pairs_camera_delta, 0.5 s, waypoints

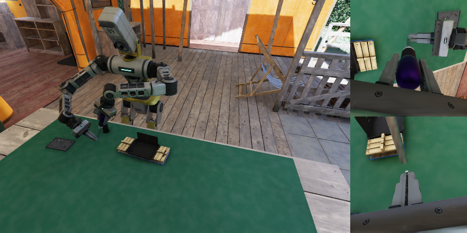R -487 135 1104, 75 63 20, -26 56 -79, 2. L -398 20 991, -42 67 61, -77 -62 14, 35. Base. Camera 852, 2 -81 -59

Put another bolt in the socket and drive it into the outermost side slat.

R: position x=+0 y=-1 z=-1 grip=-2 | L: position x=-8 y=+10 z=+9 rotation rx=-0.1 ry=+0.0 rz=+0.0 grip=-35 | base forward=+0 left=+0 turn_left=+0.0
